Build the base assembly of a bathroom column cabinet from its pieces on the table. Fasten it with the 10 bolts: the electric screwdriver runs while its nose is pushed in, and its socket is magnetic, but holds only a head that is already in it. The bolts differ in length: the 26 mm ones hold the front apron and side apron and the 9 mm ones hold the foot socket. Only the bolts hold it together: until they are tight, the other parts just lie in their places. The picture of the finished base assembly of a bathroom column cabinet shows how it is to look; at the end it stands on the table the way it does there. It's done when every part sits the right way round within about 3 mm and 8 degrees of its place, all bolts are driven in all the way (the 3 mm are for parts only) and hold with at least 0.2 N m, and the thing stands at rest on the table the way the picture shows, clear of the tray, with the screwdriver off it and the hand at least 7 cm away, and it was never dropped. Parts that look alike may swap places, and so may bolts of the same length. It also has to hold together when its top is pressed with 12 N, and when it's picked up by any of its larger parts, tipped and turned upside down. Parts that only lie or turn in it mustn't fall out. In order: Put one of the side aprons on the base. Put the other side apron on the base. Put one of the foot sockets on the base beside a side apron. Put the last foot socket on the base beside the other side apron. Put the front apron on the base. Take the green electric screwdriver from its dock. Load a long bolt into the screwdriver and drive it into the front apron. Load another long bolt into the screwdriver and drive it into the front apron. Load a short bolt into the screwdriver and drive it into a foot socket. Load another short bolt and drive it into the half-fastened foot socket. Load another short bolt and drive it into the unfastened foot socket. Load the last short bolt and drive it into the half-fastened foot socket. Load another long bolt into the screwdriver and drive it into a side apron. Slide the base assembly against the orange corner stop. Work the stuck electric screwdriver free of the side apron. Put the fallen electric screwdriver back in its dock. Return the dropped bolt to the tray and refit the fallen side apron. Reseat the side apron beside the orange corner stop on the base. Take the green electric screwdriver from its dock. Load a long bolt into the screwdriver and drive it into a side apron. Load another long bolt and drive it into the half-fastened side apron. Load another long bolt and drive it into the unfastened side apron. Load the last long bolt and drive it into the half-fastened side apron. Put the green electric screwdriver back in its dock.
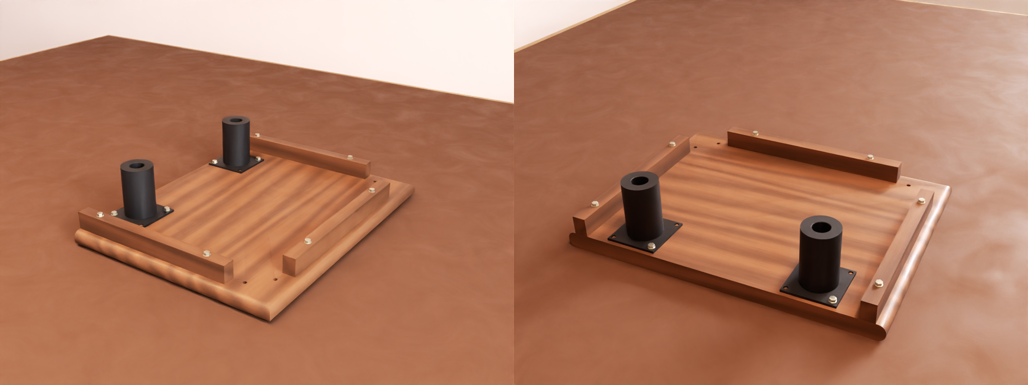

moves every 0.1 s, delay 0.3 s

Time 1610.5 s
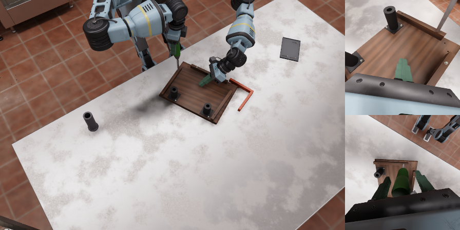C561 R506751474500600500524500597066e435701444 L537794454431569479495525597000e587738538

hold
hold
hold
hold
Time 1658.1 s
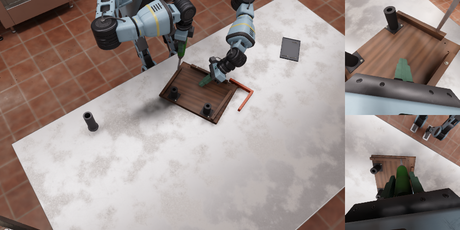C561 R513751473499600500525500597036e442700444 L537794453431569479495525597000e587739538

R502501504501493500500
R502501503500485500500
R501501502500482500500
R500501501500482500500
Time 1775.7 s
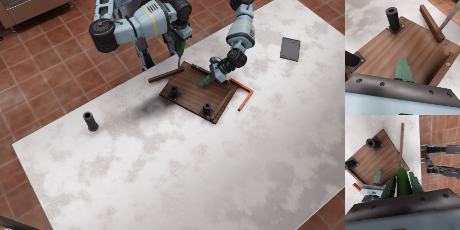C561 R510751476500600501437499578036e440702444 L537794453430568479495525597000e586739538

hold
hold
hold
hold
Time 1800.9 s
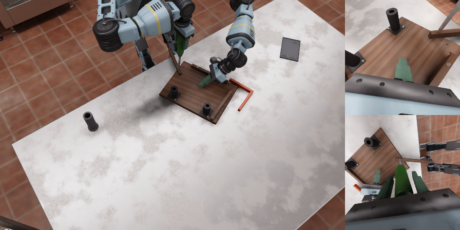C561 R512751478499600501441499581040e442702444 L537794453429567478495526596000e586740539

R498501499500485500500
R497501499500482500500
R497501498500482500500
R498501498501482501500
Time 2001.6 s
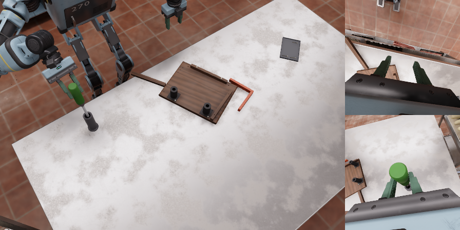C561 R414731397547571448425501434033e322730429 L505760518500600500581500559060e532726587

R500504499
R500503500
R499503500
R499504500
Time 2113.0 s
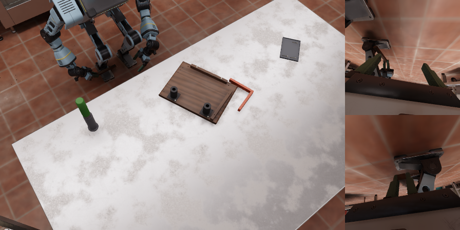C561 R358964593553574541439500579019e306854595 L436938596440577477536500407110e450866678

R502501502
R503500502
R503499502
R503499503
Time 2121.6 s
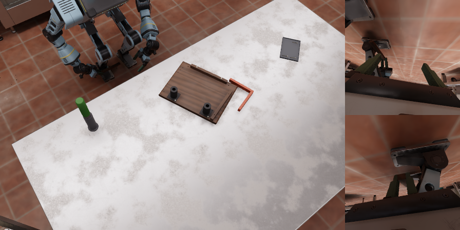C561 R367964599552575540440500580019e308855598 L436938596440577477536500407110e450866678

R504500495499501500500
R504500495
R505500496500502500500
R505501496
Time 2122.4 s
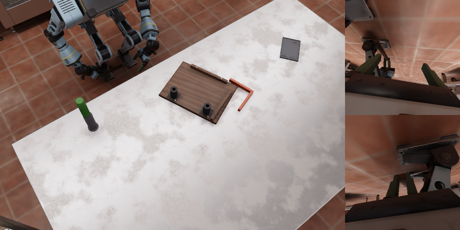C561 R371964594553575538442500581019e310856597 L436938596440577477536500407110e450866678

R505500495
R504500495499501500500
R504500495
R504501495500502500500
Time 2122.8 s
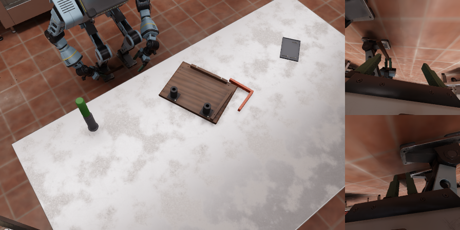C561 R373964592554575538443499582019e311857596 L436938596440577477536500407110e450866678

R504501495
R503500496
hold
hold
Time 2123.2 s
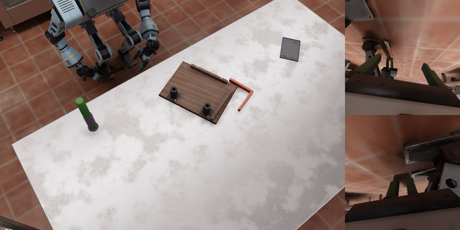C561 R375964590555575536445500583019e312858596 L436938596440577477536500407110e450866678

hold
hold
hold
hold
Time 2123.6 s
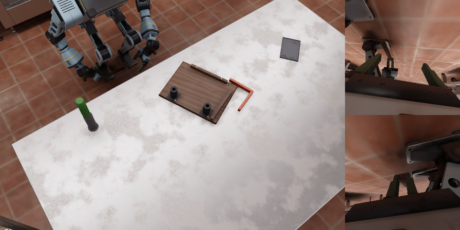C561 R375964590554576536445500583019e312858596 L436938596440577477536500407110e450866678

hold
hold
hold
hold
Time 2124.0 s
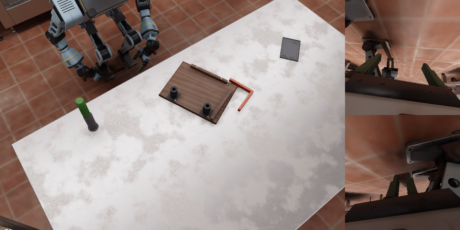C561 R375964590554576536445500583019e312858596 L436938596440577477536500407110e450866678

hold
hold
hold
hold
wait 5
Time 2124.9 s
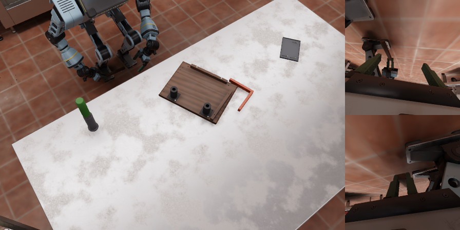C561 R375964590554576536445500583019e312858596 L436938596440577477536500407110e450866678

hold
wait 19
R502500498
R504500496
R505500495
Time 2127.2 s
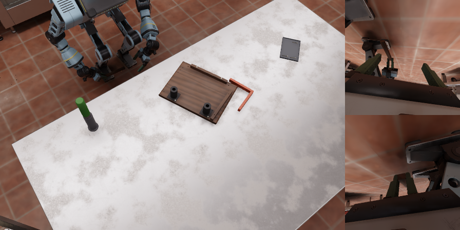C561 R375964590554576536445500583019e312858596 L436938596440577477536500407110e450866678

R504500495
R504500495
R505500496
R505500496
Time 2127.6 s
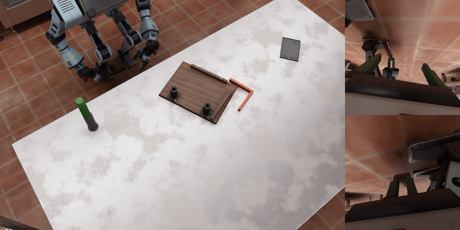C561 R377964588554576536445500583019e313859594 L436938596440577477536500407110e450866678

R505500495
R505500494
R504501495
R504501496
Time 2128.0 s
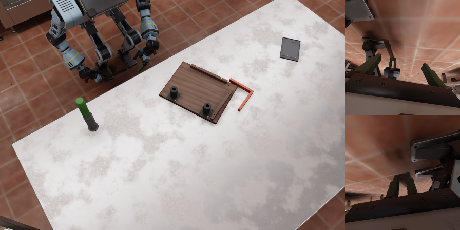C561 R379964586554576536445500583019e314859593 L436938596440577477536500407110e450866678

R504500496
R504500496
R504500496e505502501
R503500497
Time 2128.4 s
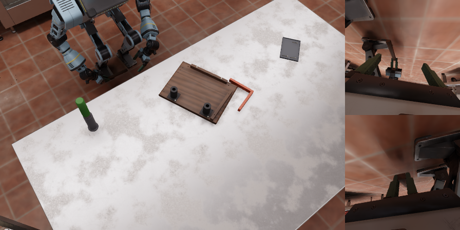C561 R381964584555575536445500583019e315860592 L436938596440577477536500407110e450866678

hold
hold
hold
hold
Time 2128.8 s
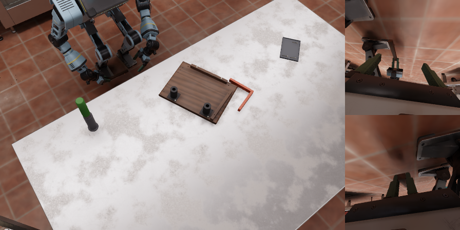C561 R382964583554576536445500583019e316861592 L436938597440577477536500407110e450866677

hold
hold
hold
hold
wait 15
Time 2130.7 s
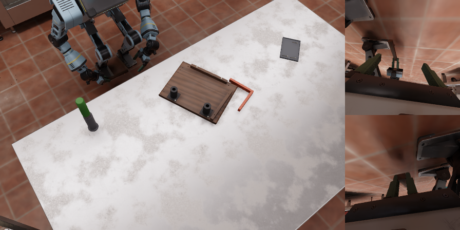C561 R382964583554576536445500583019e316861592 L436938596440577477536500407110e450866677

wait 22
R501500499
R503500496
R504500494
R504500493
R504500493
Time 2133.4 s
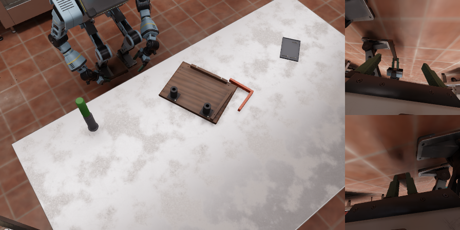C561 R382964582554576536445500583019e317861592 L436938596440577477536500407110e450866677

R504500494
R503500494
R503500494
R504500494
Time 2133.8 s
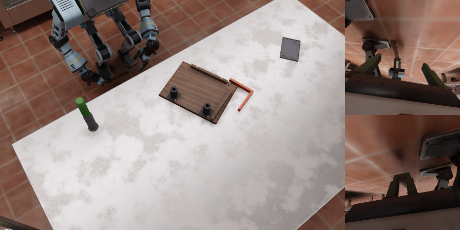C561 R384964579554576536445500583019e318862590 L436938596440577477536500407110e450866677

R504501495
R504501494
R505500493
R505500493
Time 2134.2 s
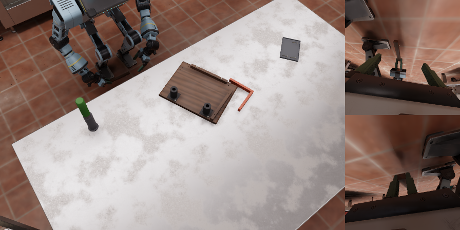C561 R386964577554576536445500583019e319863588 L436938596440577477536500407110e450866677

R504500494
R504500494
R504500495
R504500495
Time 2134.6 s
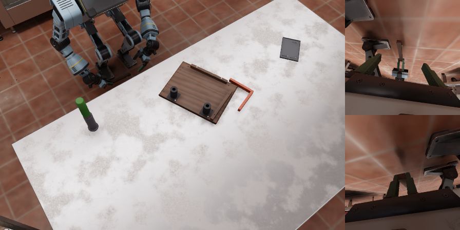C561 R388964574555576536445500583019e320864586 L436938596440577477536500407110e450866677

R504499494
R504499494
R505499494
R504500495
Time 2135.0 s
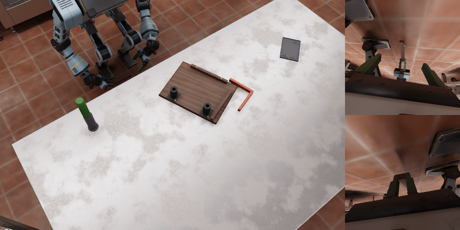C561 R390964572554576536445500583019e321865584 L436938596440577477536500407110e450866677

hold
hold
hold
hold
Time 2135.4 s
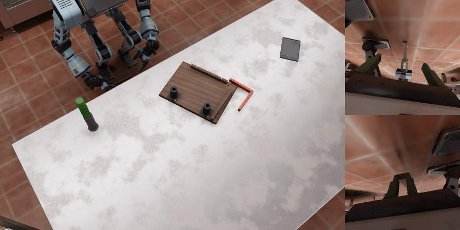C561 R391964569554576536445500583019e322865583 L436938596440577477536500407110e450866677

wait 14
R501500499
R502500498
R502500497
R502501497
R502501497
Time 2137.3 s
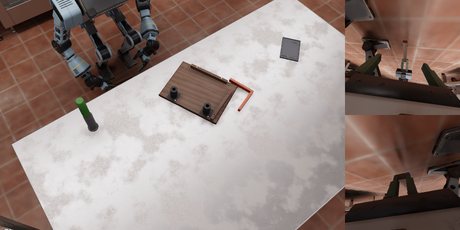C561 R392964569554576536445500583019e322865583 L436938596440577477536500407110e450866677

R502500497
R502500497
R502499497
R502499497
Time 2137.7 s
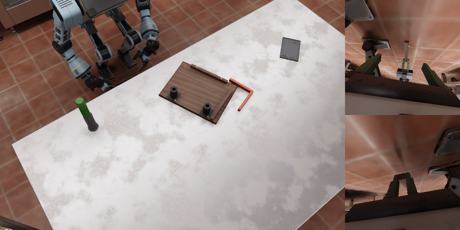C561 R393964568555576536445500583019e323866582 L436938596440577477536500407110e450866677

R502500496
R502500496
R503500497
R502500497
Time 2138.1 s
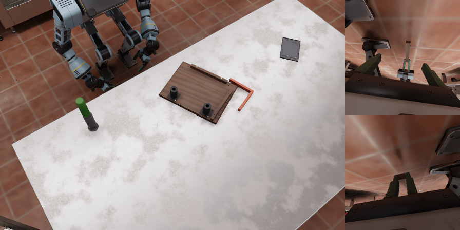C561 R394964566554576536445500583019e324866581 L436938596440577477536500407110e450866677

R501500497
R501500497e504502501
R503500497
R503500497
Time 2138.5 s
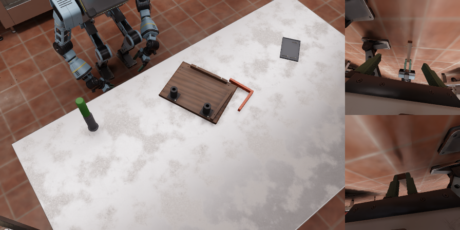C561 R395964565554576536445500583019e325867580 L436938596440577477536500407110e450866677

R503500497
R503500497
R503500497
R502500497
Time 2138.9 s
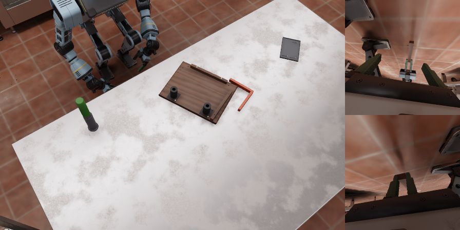C561 R395964563554576536445500583019e326867579 L436938596440577477536500407110e450866678

R502499498
R502499497
R502500497
R502500497
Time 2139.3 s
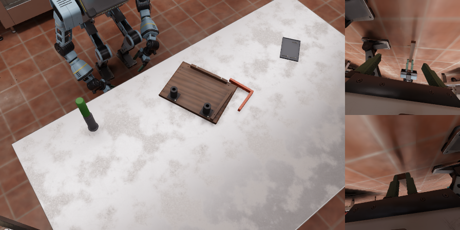C561 R397964562554576536445500583019e327868579 L436938596440577477536500407110e450866678

R502500497
R502500496
R502500496
R502500497
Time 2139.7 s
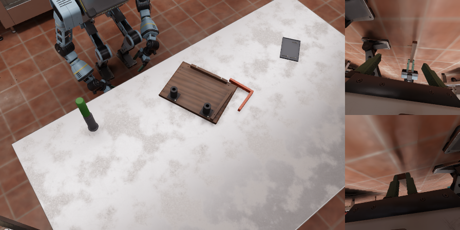C561 R398964561554576536445500583019e328868578 L436938596440577477536500407110e450866678

R501500498
R502500497
R502500497
R502500497
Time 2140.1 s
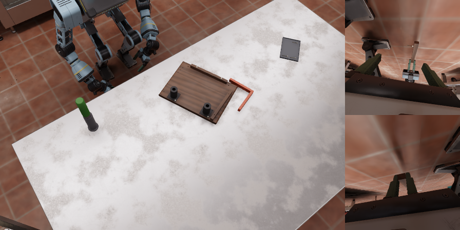C561 R398964559554576536445500583019e328868576 L436938596440577477536500407110e450866678

R502500497
R503500497
R503500497
R502500496
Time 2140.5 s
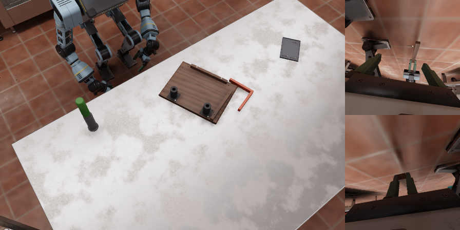C561 R399964558554576536445500583019e329868575 L436938596440577477536500407110e450866678

R502500497
R501500498
hold
hold
